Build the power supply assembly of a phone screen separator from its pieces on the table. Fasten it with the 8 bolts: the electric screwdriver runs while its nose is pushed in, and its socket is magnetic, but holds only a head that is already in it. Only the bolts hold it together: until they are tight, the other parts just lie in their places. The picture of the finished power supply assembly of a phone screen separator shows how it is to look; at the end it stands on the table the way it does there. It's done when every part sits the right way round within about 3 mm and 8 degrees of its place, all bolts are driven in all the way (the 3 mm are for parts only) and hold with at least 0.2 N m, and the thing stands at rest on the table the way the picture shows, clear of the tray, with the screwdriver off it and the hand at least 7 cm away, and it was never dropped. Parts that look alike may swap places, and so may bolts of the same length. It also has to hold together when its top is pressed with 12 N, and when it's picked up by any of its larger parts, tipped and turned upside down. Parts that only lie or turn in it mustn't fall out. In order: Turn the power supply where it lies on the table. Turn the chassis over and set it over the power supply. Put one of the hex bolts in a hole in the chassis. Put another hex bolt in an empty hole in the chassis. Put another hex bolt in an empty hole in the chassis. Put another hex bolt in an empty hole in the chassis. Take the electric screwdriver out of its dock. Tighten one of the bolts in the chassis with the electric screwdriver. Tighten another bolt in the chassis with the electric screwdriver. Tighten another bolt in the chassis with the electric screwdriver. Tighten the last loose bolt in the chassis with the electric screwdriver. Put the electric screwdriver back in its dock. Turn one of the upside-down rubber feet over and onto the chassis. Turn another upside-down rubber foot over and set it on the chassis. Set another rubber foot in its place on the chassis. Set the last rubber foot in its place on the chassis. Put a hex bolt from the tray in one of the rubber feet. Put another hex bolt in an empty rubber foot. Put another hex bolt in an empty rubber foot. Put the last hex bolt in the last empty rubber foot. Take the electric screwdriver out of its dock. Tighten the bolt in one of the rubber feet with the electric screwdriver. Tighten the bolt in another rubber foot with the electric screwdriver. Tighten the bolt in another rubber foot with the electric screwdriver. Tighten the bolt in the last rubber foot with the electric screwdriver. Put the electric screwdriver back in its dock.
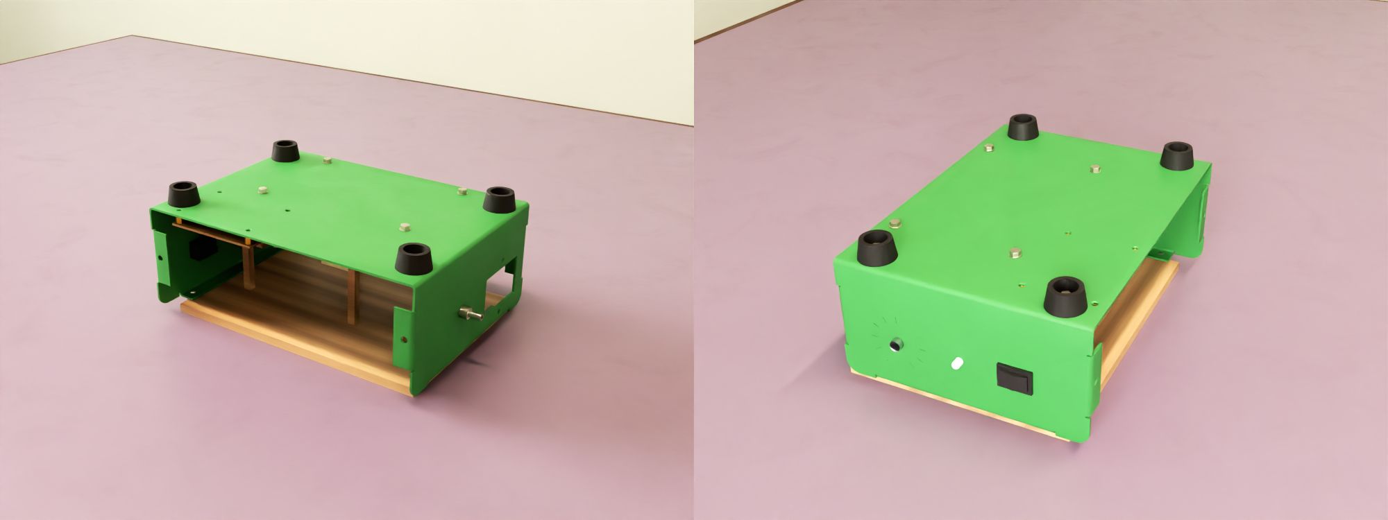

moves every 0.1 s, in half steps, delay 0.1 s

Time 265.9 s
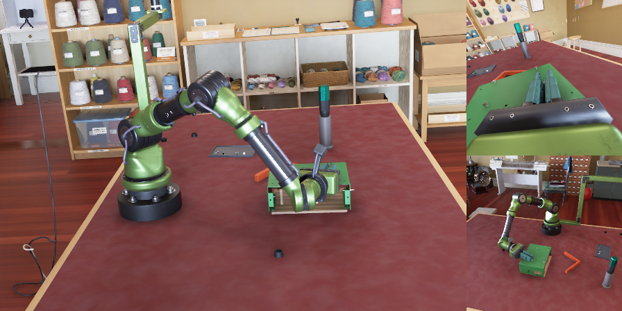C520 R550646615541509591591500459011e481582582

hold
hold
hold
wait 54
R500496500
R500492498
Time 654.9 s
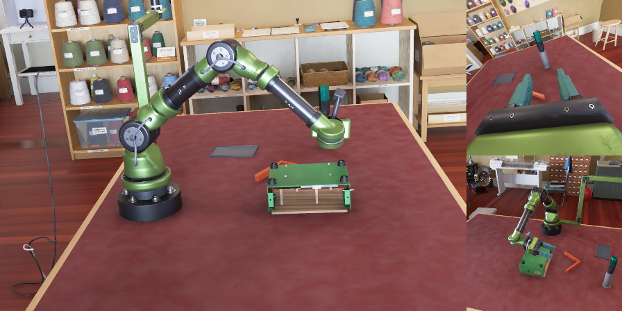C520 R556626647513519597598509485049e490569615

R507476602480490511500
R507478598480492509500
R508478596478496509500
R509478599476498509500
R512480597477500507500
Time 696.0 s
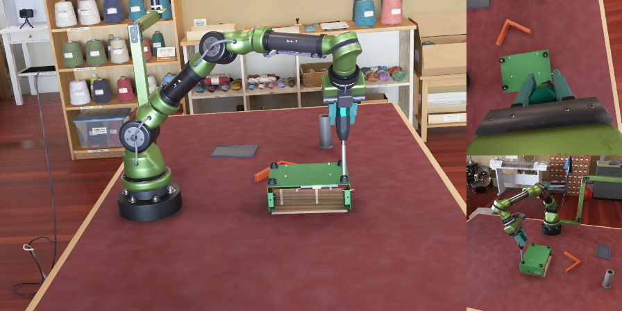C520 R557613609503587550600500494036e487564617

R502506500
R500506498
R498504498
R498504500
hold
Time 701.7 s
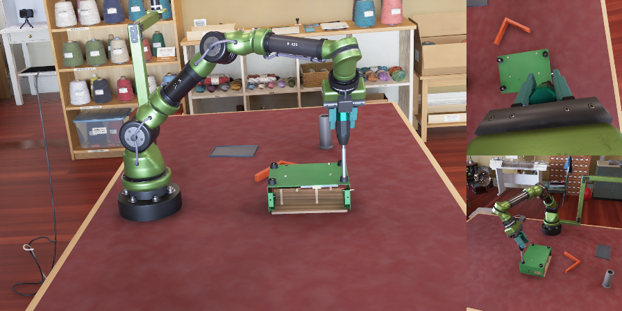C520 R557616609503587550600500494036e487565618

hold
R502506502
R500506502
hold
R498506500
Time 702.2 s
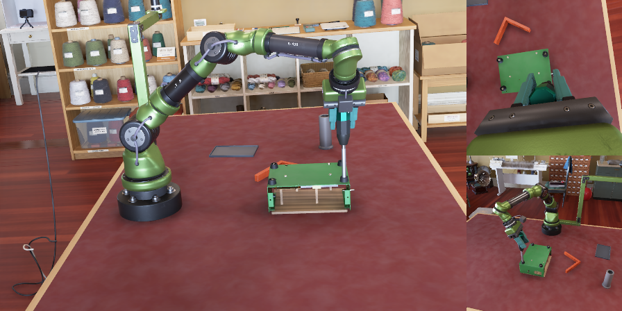C520 R557616609503587549600500494036e487565618

hold
R498506500
R498504500
R498504498
R500506498
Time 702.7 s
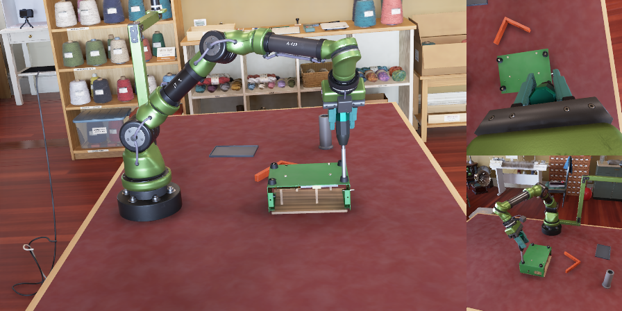C520 R557616609504587550600500494036e487564618

hold
hold
hold
R500506500
hold
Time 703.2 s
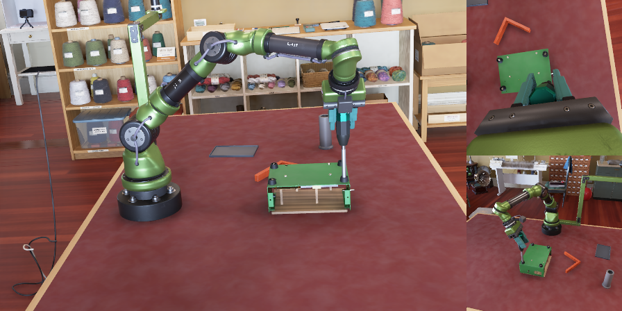C520 R557616609503587550600500494036e487565618

hold
R500506500
hold
hold
hold
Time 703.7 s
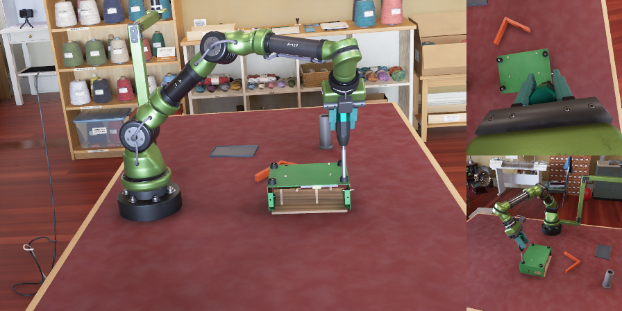C520 R557616609503587550600500494036e487565618

hold
R500506500
hold
hold
hold
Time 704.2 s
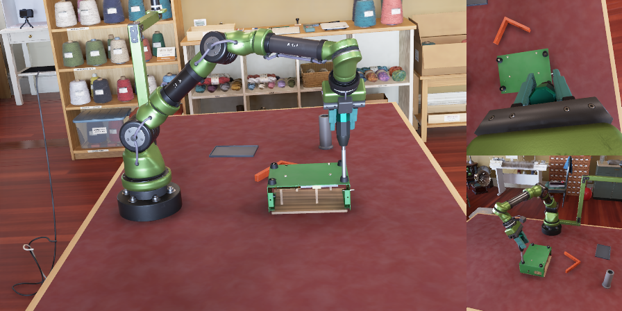C520 R557617609503587550600500494036e487565618

R500506500500500500500
hold
R500506500
hold
hold
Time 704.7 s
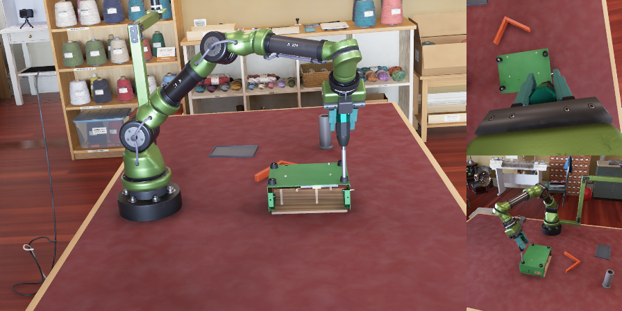C520 R557617609503587550600500494036e487565618

hold
hold
hold
hold
hold
hold
hold
hold
hold
R500506498
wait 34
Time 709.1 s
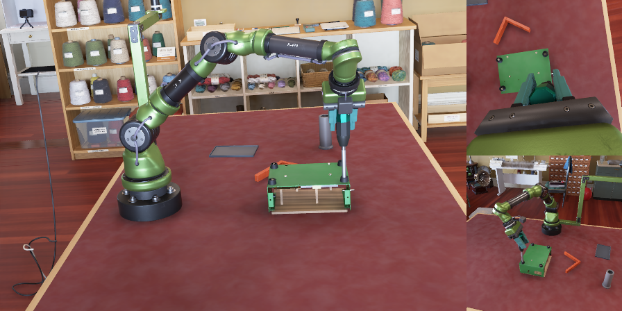C520 R557617609503587550600500494036e487565618

hold
hold
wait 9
R500504500
hold
R500500498
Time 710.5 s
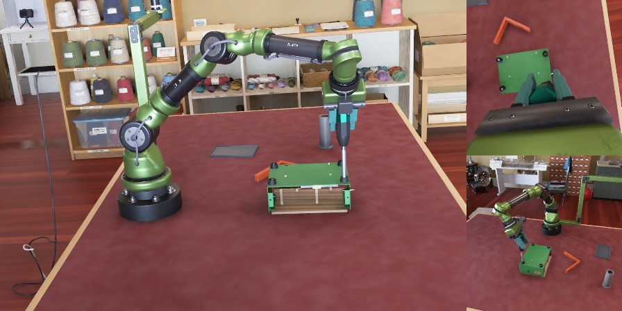C520 R557617609503587550600500494036e487565618

R500492498
R496484497
R488474500
R471470504
R450476507
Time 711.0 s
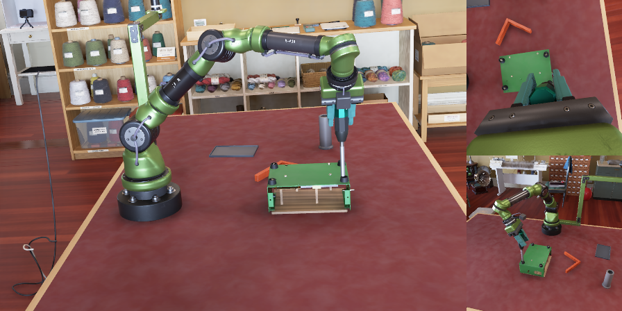C520 R555613609503587550600500494036e486563618

R434484510
R420492510
R413498511
R409498510
R409496510
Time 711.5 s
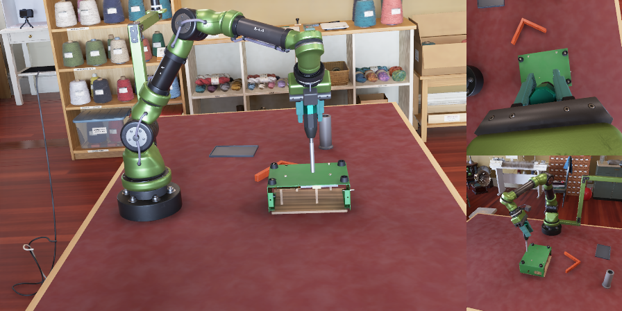C520 R538611611504587550600500493036e472551624

R409496510
R420500510
R436504508
R457506504
R478506501
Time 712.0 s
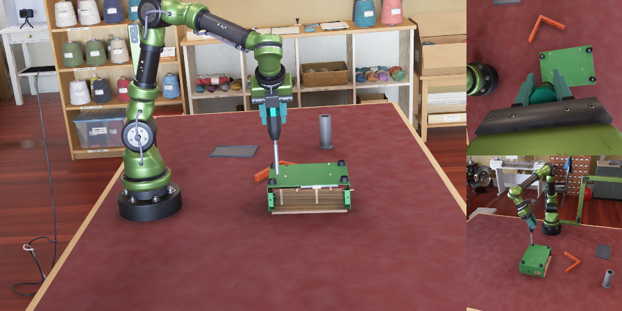C520 R515611614503587550600500494036e452542627

R490504498
hold
hold
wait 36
R500500500
R500502498
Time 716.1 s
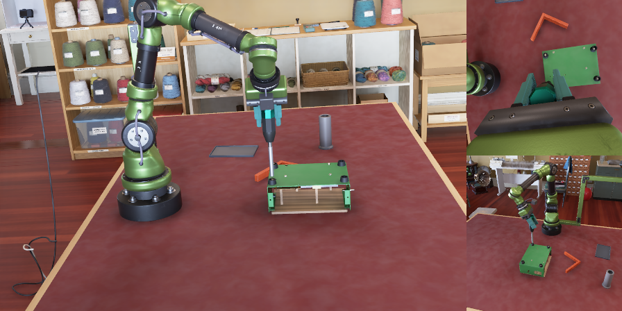C520 R513612614503587550600500494036e450541627

R500506498
R500508498
R500508498
R498508498
R498506498
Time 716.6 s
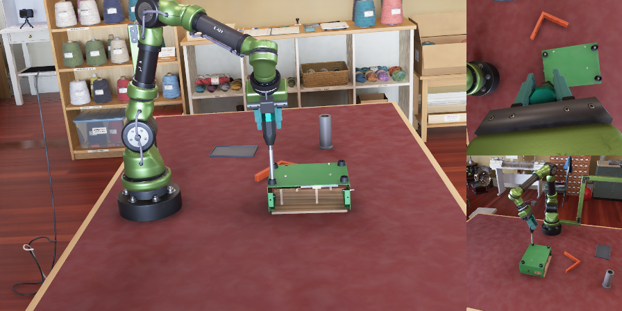C520 R513614614503587550600500494036e451541627

R500504500
R500504502
R499504504
hold
R497504504
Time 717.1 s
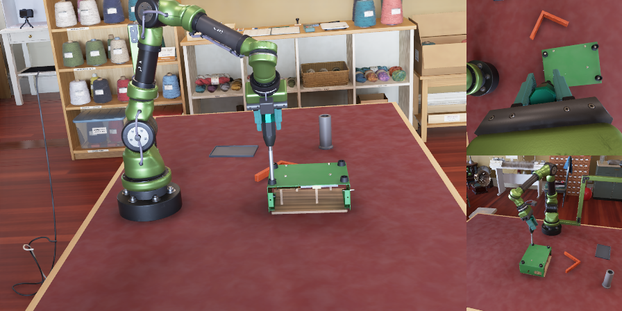C520 R513615614503587550600500494036e450541627

hold
R497504504
R498504502
hold
hold
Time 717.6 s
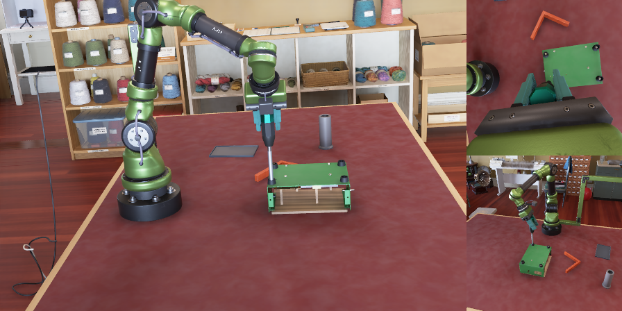C520 R513615614503587550600500494036e450541627

hold
hold
hold
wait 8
R500504500
hold
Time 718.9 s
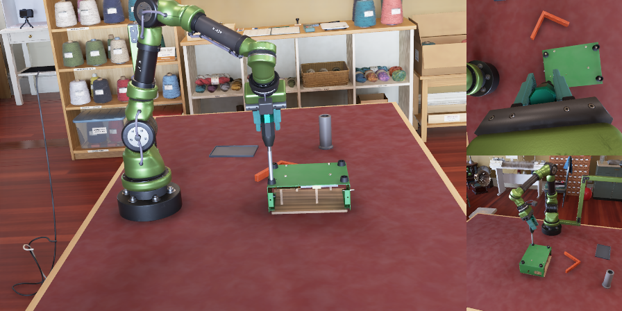C520 R513615614503587550600500494036e450541627

R502506500
R502508500
R502508498
R502506498
R502506498
